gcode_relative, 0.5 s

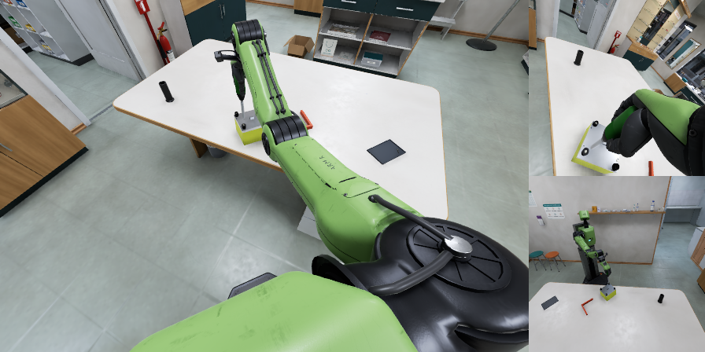R 757 -193 1033, -1 1 -100, 100 -9 -1, 28, tips 15 24 124, 23 68 125, 7 68 126, -10 43 55. Base. Head -22 56. Camera 117 -27 1435, 52 -21 -83, -38 -93 0

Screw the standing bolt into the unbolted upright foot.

G91 G1 X-6.8 Y5.3 Z-19.1 A0.1 B0.1 C0.8 S13.2
